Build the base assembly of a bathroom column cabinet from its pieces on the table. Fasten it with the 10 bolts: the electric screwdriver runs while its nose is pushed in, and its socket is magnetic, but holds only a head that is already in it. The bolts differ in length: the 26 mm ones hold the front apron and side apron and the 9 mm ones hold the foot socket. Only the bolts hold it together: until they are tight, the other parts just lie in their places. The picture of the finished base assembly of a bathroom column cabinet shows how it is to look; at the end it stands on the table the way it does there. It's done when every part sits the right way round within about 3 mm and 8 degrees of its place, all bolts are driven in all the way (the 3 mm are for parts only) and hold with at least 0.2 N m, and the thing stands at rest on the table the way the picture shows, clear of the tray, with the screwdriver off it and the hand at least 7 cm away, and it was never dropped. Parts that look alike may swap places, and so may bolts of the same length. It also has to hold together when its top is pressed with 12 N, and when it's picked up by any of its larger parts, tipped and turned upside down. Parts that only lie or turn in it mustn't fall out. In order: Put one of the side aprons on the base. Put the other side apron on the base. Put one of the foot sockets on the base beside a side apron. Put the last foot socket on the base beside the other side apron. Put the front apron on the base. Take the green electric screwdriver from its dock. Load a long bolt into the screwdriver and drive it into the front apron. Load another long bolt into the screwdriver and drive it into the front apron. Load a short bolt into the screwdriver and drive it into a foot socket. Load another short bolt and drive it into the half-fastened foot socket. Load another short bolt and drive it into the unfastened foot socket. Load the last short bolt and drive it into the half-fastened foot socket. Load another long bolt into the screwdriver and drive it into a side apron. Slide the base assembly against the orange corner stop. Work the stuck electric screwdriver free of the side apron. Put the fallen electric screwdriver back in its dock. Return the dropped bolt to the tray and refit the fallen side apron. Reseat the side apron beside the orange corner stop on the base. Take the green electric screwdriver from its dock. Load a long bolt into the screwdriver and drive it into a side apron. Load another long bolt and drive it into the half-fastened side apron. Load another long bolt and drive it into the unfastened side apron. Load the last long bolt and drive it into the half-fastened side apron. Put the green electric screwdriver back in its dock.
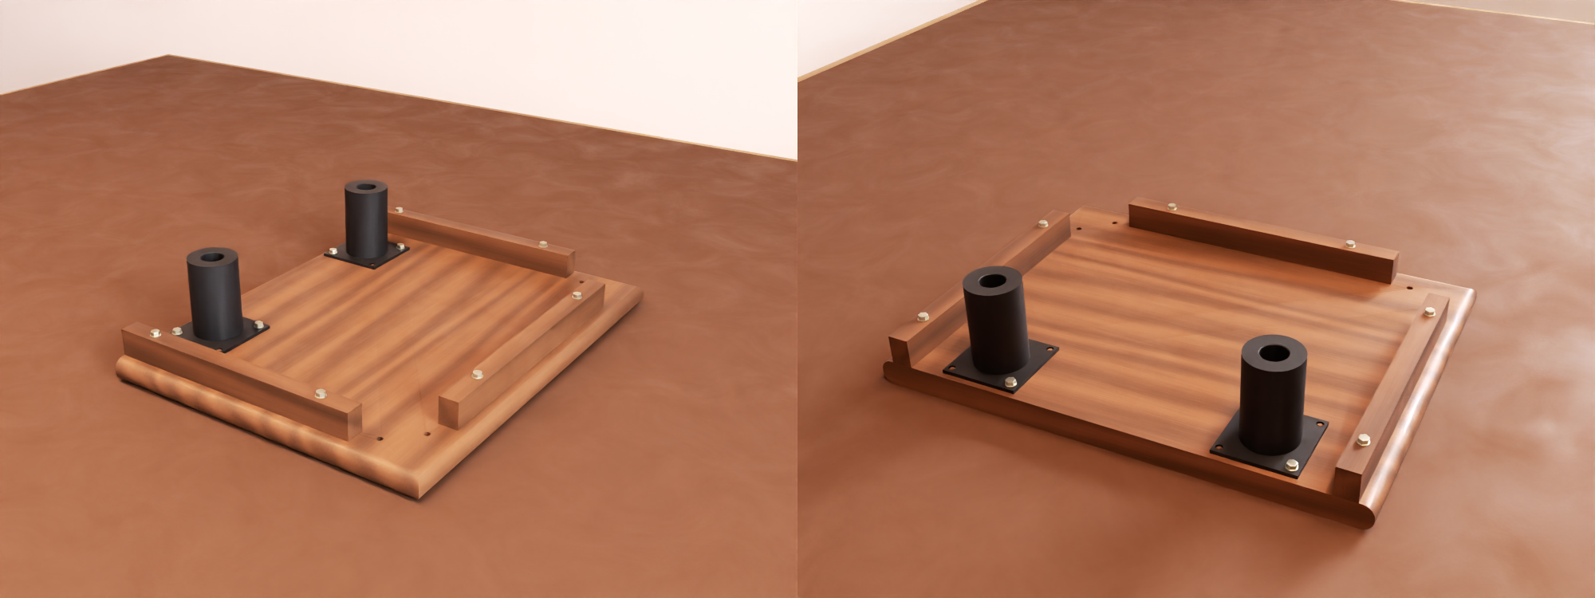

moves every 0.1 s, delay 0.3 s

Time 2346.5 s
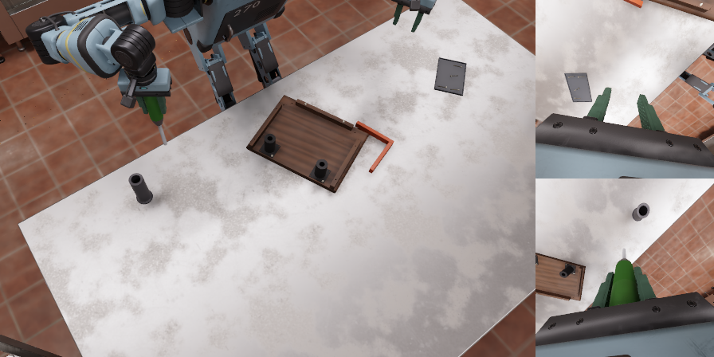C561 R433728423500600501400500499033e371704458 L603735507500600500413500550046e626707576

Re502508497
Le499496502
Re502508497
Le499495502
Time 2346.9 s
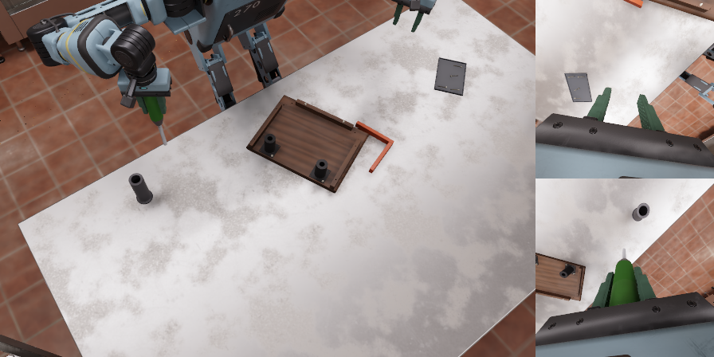C561 R433728423500600501400500499033e371705458 L603735507500600500413500550046e626707576

Re501506498
Le499495502
Re501505499
Le499496502
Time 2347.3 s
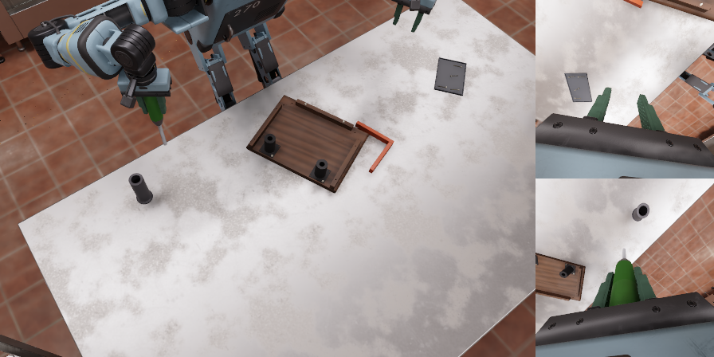C561 R433728423500600501400500499033e372706457 L603735507500600500413500550046e626707576

Re501505499
hold
hold
hold
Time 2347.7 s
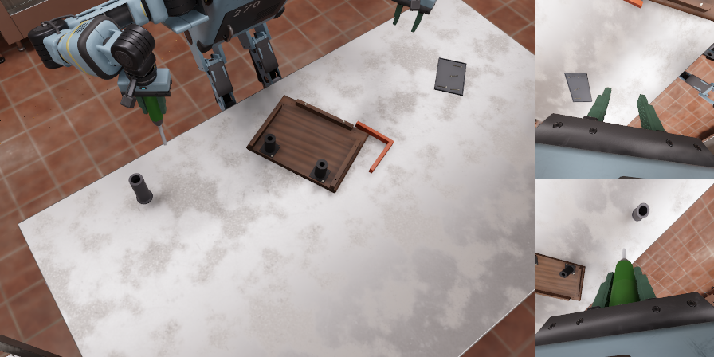C561 R433728423500600501400500499033e372706457 L603735507500600500413500550046e626707576

hold
hold
hold
hold
